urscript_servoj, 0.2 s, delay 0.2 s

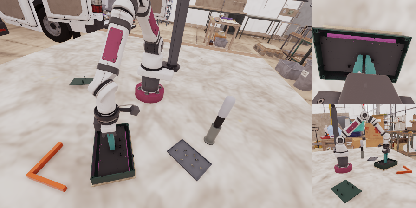R joints 3 42 98 -14 47 48, 418 -27 810, -3 -1 -100, -89 -46 3, 7. Camera 697 155 1258, -78 -12 -62, -23 97 10
servoj([0.0554, 0.7411, 1.7156, -0.2360, 0.8230, 0.8394])
rq_move(233)

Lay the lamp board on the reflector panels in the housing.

servoj([0.0617, 0.7546, 1.7327, -0.2057, 0.7636, 0.8383])
rq_move(255)
